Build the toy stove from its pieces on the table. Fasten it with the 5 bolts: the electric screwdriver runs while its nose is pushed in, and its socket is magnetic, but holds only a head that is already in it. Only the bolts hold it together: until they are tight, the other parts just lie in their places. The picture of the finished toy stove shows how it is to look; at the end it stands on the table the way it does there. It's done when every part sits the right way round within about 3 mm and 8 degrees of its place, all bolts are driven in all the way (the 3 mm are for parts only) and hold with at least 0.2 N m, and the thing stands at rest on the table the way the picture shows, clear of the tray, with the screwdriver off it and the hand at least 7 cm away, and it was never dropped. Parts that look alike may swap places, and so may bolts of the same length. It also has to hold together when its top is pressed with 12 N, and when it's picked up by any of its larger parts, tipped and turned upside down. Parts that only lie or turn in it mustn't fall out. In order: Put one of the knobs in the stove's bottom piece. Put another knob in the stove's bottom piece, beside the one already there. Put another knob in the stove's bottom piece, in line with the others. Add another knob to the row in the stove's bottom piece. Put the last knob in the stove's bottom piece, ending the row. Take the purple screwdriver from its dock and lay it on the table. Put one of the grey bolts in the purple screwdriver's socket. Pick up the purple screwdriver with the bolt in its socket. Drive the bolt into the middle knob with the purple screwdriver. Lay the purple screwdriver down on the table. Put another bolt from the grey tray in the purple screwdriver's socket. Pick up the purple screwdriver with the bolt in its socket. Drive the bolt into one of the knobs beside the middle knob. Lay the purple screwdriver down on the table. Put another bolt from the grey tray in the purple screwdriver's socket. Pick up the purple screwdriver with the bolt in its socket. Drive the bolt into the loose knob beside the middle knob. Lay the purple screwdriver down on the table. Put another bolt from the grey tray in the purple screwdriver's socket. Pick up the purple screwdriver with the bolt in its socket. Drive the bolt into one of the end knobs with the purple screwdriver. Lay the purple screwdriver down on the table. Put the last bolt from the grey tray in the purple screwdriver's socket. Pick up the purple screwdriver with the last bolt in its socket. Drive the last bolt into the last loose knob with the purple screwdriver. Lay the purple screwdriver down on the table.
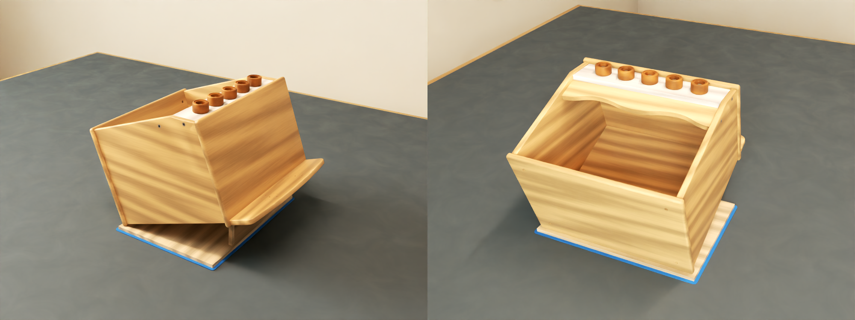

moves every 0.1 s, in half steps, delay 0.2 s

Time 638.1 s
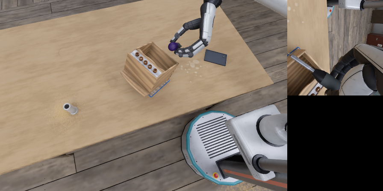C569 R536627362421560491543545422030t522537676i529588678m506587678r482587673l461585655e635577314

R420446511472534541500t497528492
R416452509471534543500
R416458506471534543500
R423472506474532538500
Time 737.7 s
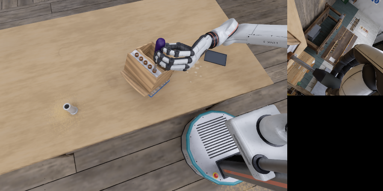C569 R518622343403508523477505403029t522541676i530592678m506592678r482591672l461589655e648565297

hold
R502498497
hold
hold
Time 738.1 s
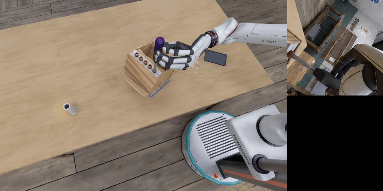C569 R517622344403508523477505403029t522541676i530592678m506591678r482591672l461589655e647565298

hold
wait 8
R504502498
hold
R503502499
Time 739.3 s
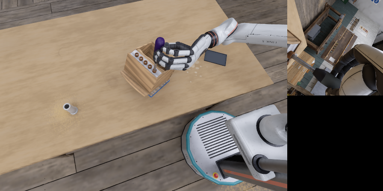C569 R517622344403508523477505403029t522541676i530592678m506591678r482591672l461589655e647565298

R501502498
R501504498i499483495
hold
Rr501497499
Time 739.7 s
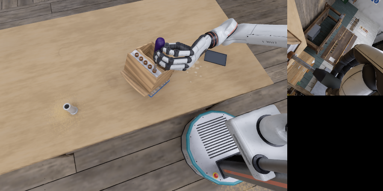C569 R517622343403508523477505403029t521541676i530592678m506591678r482591672l461589655e647565298

hold
R503502499
Rt501526492
hold
R504504500
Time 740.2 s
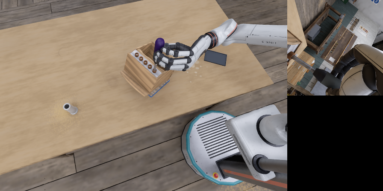C569 R517623343403508523477505403029t521541676i529592678m506592678r483591672l461589655e647565298

Rr500498499
R503502499
hold
R502502501
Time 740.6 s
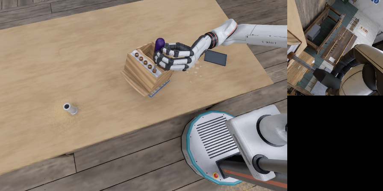C569 R517623343403507523477505403029t521541676i529592678m506592678r482592672l461589655e647565298

hold
R503504499
Rr500498500
R503502499
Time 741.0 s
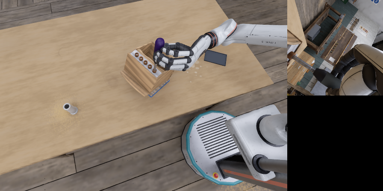C569 R517623343403508523477505403029t521541676i529592678m506592678r482592672l461589655e647565298

hold
Rr500497499
R503504499
hold
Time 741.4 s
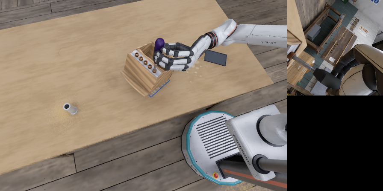C569 R517623343403508523477505403029t521541676i529592678m506592678r482592672l461589655e647565298

hold
hold
hold
hold
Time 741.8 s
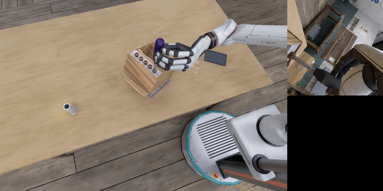C569 R517623343403507523477505403029t521541676i529592678m506592678r482592672l461589655e647565298

hold
hold
R503504499
hold
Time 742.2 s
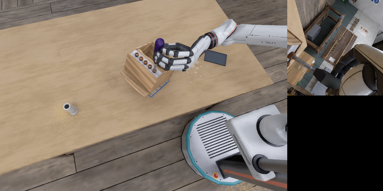C569 R517623343403508523477505403029t521541676i529592678m506592678r482592672l461589655e647565298

R503502499
Rt502526492
hold
R503504499
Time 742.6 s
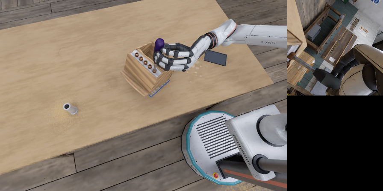C569 R517623343403507523477505403029t521541676i529592678m506592678r482592672l461589655e647566298

hold
R503502499
hold
hold
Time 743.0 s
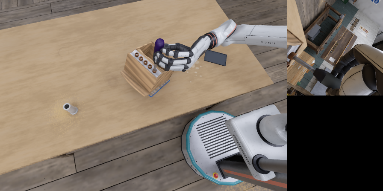C569 R517624343403507523477505403029t521541676i529592678m506592678r482592672l461589655e647566298

hold
hold
hold
hold
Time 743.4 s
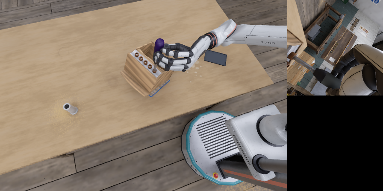C569 R517623343403508523477505403029t521541676i529592678m506592678r482592672l461589655e647566298

hold
hold
R503502499
hold
R503504499
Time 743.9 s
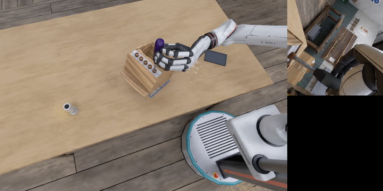C569 R517624343403508523477505403029t521541676i529592678m506592678r482592672l461589655e647566298

hold
hold
hold
hold
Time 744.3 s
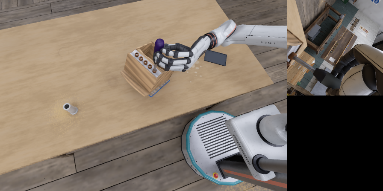C569 R517624343403507523477505403029t521541676i529592678m506592678r482592672l461589655e647566298

hold
Ri500483494
hold
hold
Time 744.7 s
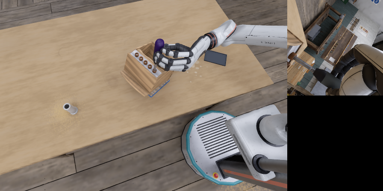C569 R517624343403507523477505403029t521541676i529592678m506592678r482592672l461589655e647566298

R504504500
Rr501498500
R503502499
hold
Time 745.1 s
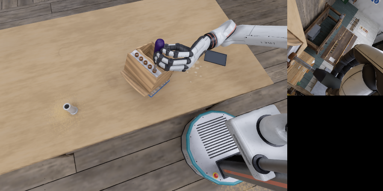C569 R517624343403507523477505403029t521541676i529591678m506591678r482591672l461589655e647566298

R503502499
R504504500
Rt502528491
Rt503529491i500485496m500495499
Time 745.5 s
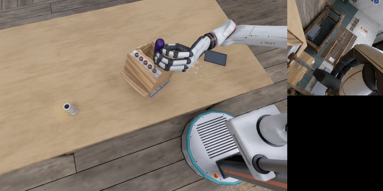C569 R517624343403507523478505403030t521539677i529590677m506590677r483590672l461589655e647566298

Rr500498499
hold
Rm501494497
R503504499
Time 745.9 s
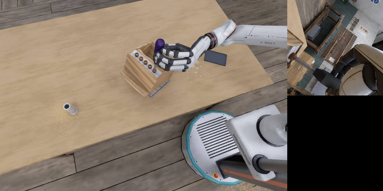C569 R517624343403507523477505403030t521540677i529591678m506591678r483591672l461589655e647566298

hold
hold
hold
hold
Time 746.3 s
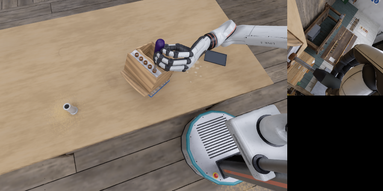C569 R517624343403508523477505403030t521540677i529591678m506592677r483591672l461589655e647566298

hold
hold
hold
hold
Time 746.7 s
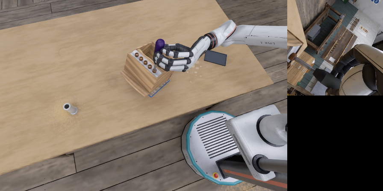C569 R517624343403508523477505403030t521540677i529591678m506592677r483591672l461589655e647566298

hold
hold
hold
Rm500494498
hold
hold
Rt503528491
hold
hold
Rt504527491
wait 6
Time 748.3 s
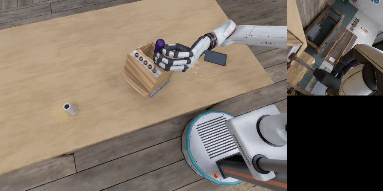C569 R517624343403508523477505403030t521541676i529591678m506592677r483591672l461589655e647566298

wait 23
Rr499498499
hold
hold
hold
hold
hold
R503502499
R503498499
R503494499
R503488499
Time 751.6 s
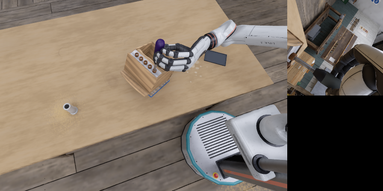C569 R517624343403508523477505403030t521541676i529592678m506592677r482591672l461589655e647566298

R504478500
R509462501501498498500
R516452501504494498500r501498500
R531472503509488489500
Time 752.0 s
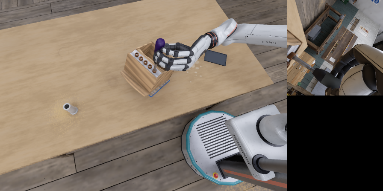C569 R518623343403509523477505403030t523541676i530592678m506592677r482591672l461589655e647565298

R544494509517480480500
R561510512525472471500t501527492
R569524515530466464500
R569530515532464461500r500498500
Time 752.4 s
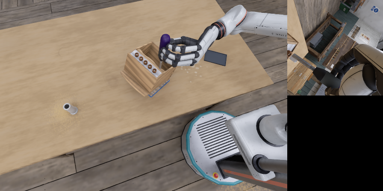C569 R523617344402515515487514402029t524541676i530592678m506592677r482590672l461589655e650564297

R568538517533462459500t500526492
R565542513533462459500
R567546514534462457500r500497499
R566550511534462457500
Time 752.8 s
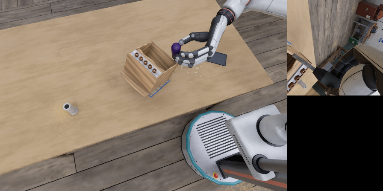C569 R538624347408539496519536409029t524541676i530592678m506592677r482590673l461589655e649566301

R563554509531464458500
R564560507534462457500
R564562507534462457500
R565568506534462457500t499526491
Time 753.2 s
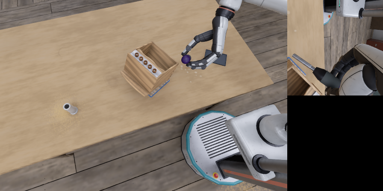C569 R552635350427567486555546430029t524541676i530592678m506592677r482590672l461589655e644568303

R563572504533464459500
R562580503533464459500
R560582502530466460500t499526492i499482494
R557584500528470463500
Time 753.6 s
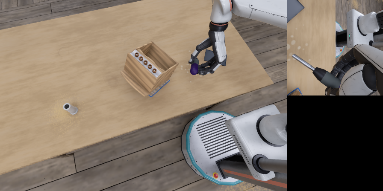C569 R565650352453588489583540461029t523542676i530592678m506592677r482590672l461589655e641568300

R552590500526472467500
R545596500523476472500
R539598498517480477500i500483495
R530590498511486486500
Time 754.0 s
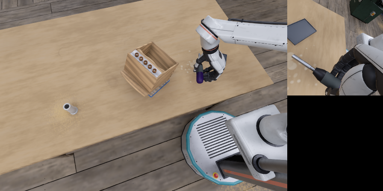C569 R577669352478598501597522489029t522541676i529592678m506592677r482590672l461589655e637569297

R520576498507494493500
R512554500502498497500
R507540500
R504524498
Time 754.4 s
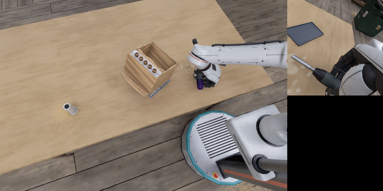C569 R583688353488599508599512501029t522541676i530592678m506592677r482590672l461589655e631572298

R502514497
Rt499526492
R503498499
hold
